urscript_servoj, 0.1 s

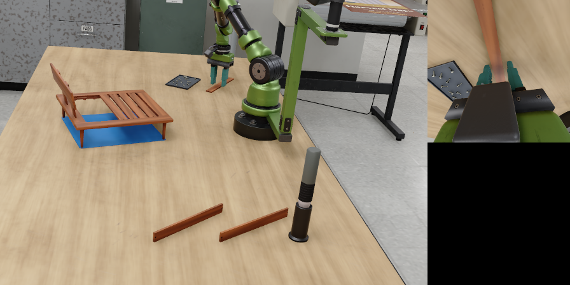R joints 47 46 -44 99 23 60 -2, 83 -438 22, -1 0 -100, -85 53 1, 36. Camera 432 1802 748, -14 -90 -40, -99 11 10
servoj([0.8277, 0.8066, -0.7592, 1.7211, 0.3998, 1.0495, -0.0281])
rq_move(156)

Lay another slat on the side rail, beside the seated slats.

servoj([0.8293, 0.8234, -0.7487, 1.7184, 0.4175, 1.0328, -0.0239])
